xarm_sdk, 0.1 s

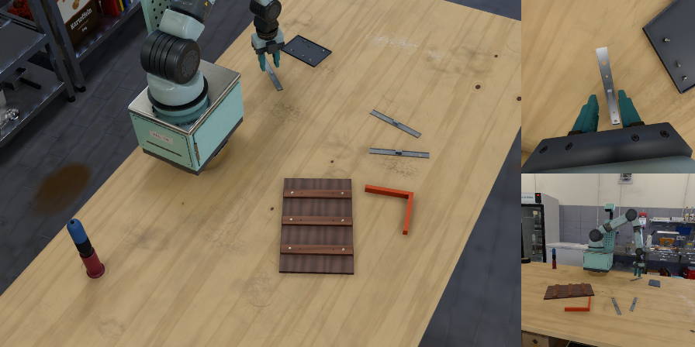R 27 388 42, 0 0 -100, 65 76 0, 37. Camera 917 -1001 1465, -37 53 -77, 86 51 -6
arm.set_servo_cartesian([27.0, 387.7, 41.6, -179.9, 0.2, 139.8])
arm.set_gripper_position(331)

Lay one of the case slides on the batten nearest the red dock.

arm.set_servo_cartesian([31.9, 388.2, 29.6, -179.9, 0.2, 139.9])
arm.set_gripper_position(277)
